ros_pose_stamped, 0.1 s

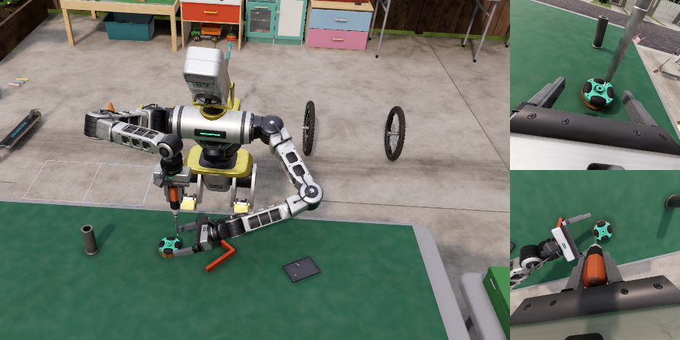R 413 -68 254, 0 0 -100, 0 -100 0, 30. L 424 -60 65, 8 -92 -38, -100 -8 0, 104. Base. Camera 1525 248 1286, -78 -4 -62, -9 99 5
right_pose: {position: {x: 0.4130, y: -0.0681, z: 0.2541}, orientation: {x: -1.000, y: 0.000, z: -0.001, w: 0.002}}
right_gripper: {position: 0.0303}
left_pose: {position: {x: 0.4240, y: -0.0602, z: 0.0652}, orientation: {x: 0.611, y: -0.561, z: 0.411, w: 0.379}}
left_gripper: {position: 0.1043}
base: {forward: 0.0000, left: 0.0000, turn_left: 0.000}

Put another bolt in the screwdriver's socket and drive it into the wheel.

right_pose: {position: {x: 0.3935, y: -0.0769, z: 0.2411}, orientation: {x: -1.000, y: 0.000, z: 0.001, w: 0.001}}
right_gripper: {position: 0.0000}
left_pose: {position: {x: 0.4113, y: -0.0777, z: 0.0509}, orientation: {x: 0.633, y: -0.562, z: 0.399, w: 0.353}}
